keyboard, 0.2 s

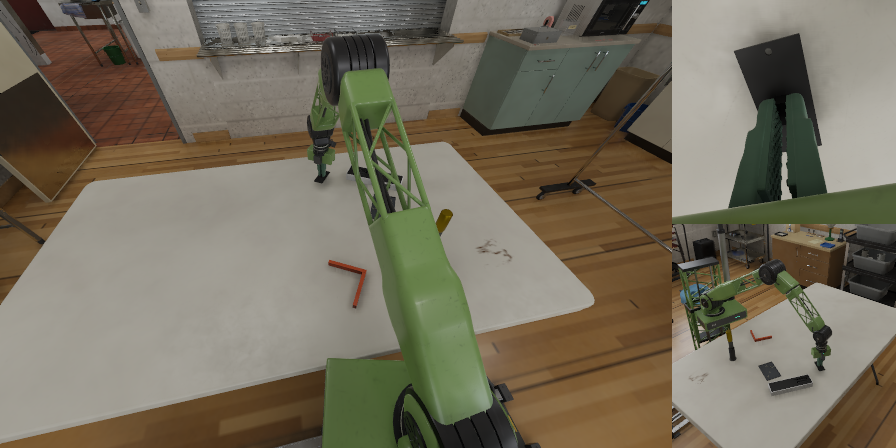R -64 717 946, -1 100 1, 92 1 -38, 7. Base. Head 2 48. Camera 747, 0 74 67, 100 0 0

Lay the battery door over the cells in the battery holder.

> d11 r16 w3 e7 x6
